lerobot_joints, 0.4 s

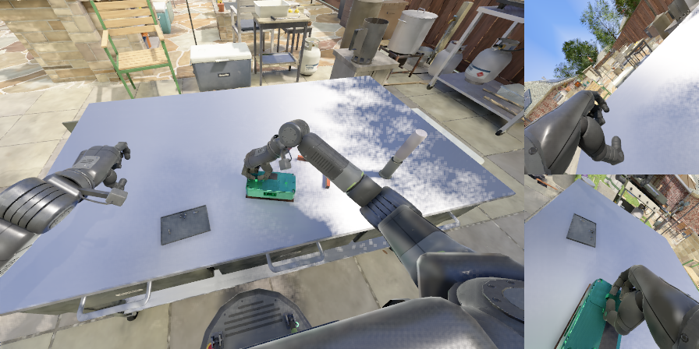R joints 47 28 -42 88 70 -76 -33, 500 -92 56, -6 2 -100, 33 94 0, 0, tips 18 35 106, 19 54 108, 6 44 67, -10 41 60, -22 40 54. L joints 28 59 -27 127 25 -57 40, 507 260 187, 47 0 -88, -86 21 -46, 32, tips 16 -14 109, 16 -79 109, 6 -44 74, -10 -40 66, -22 -39 59. Torso joints 268. Base. Head -13 48. Camera 98 -16 592, 61 -15 -78, -22 -98 1
{"right_j1.pos": 47.1, "right_j2.pos": 27.7, "right_j3.pos": -41.7, "right_j4.pos": 87.8, "right_j5.pos": 70.4, "right_j6.pos": -75.8, "right_j7.pos": -32.8, "right_grip.pos": 0, "right_thumb_x.pos": 17.5, "right_thumb_y.pos": 34.7, "right_thumb_z.pos": 106.4, "right_index_x.pos": 19.1, "right_index_y.pos": 54.0, "right_index_z.pos": 107.8, "right_middle_x.pos": 6.4, "right_middle_y.pos": 44.3, "right_middle_z.pos": 67.2, "right_ring_x.pos": -9.6, "right_ring_y.pos": 41.0, "right_ring_z.pos": 60.1, "right_little_x.pos": -21.6, "right_little_y.pos": 40.3, "right_little_z.pos": 54.3, "left_j1.pos": 28.2, "left_j2.pos": 59.0, "left_j3.pos": -27.3, "left_j4.pos": 127.1, "left_j5.pos": 24.8, "left_j6.pos": -57.2, "left_j7.pos": 39.9, "left_grip.pos": 34, "left_thumb_x.pos": 15.9, "left_thumb_y.pos": -14.2, "left_thumb_z.pos": 108.5, "left_index_x.pos": 15.9, "left_index_y.pos": -79.4, "left_index_z.pos": 109.3, "left_middle_x.pos": 5.9, "left_middle_y.pos": -43.6, "left_middle_z.pos": 74.0, "left_ring_x.pos": -10.2, "left_ring_y.pos": -40.2, "left_ring_z.pos": 65.8, "left_little_x.pos": -21.7, "left_little_y.pos": -39.2, "left_little_z.pos": 59.5, "t1.pos": 267.7, "forward.pos": 0.0, "left.pos": 0.0, "turn_left.pos": 0.0, "pan.pos": -12.7, "tilt.pos": 47.8}

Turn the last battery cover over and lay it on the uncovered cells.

{"right_j1.pos": 47.1, "right_j2.pos": 27.7, "right_j3.pos": -41.8, "right_j4.pos": 87.8, "right_j5.pos": 70.6, "right_j6.pos": -76.0, "right_j7.pos": -33.4, "right_grip.pos": 0, "right_thumb_x.pos": 18.5, "right_thumb_y.pos": 37.7, "right_thumb_z.pos": 105.5, "right_index_x.pos": 19.3, "right_index_y.pos": 50.9, "right_index_z.pos": 106.2, "right_middle_x.pos": 6.3, "right_middle_y.pos": 44.4, "right_middle_z.pos": 67.3, "right_ring_x.pos": -9.7, "right_ring_y.pos": 40.6, "right_ring_z.pos": 60.3, "right_little_x.pos": -21.3, "right_little_y.pos": 40.5, "right_little_z.pos": 54.9, "left_j1.pos": 28.2, "left_j2.pos": 59.0, "left_j3.pos": -27.3, "left_j4.pos": 127.1, "left_j5.pos": 24.8, "left_j6.pos": -57.2, "left_j7.pos": 39.9, "left_grip.pos": 33, "left_thumb_x.pos": 15.9, "left_thumb_y.pos": -14.2, "left_thumb_z.pos": 108.6, "left_index_x.pos": 15.7, "left_index_y.pos": -79.1, "left_index_z.pos": 109.7, "left_middle_x.pos": 5.9, "left_middle_y.pos": -43.7, "left_middle_z.pos": 73.8, "left_ring_x.pos": -10.2, "left_ring_y.pos": -40.2, "left_ring_z.pos": 66.0, "left_little_x.pos": -21.6, "left_little_y.pos": -39.2, "left_little_z.pos": 59.5, "t1.pos": 267.7, "forward.pos": 0.0, "left.pos": 0.0, "turn_left.pos": 0.0, "pan.pos": -12.7, "tilt.pos": 47.7}
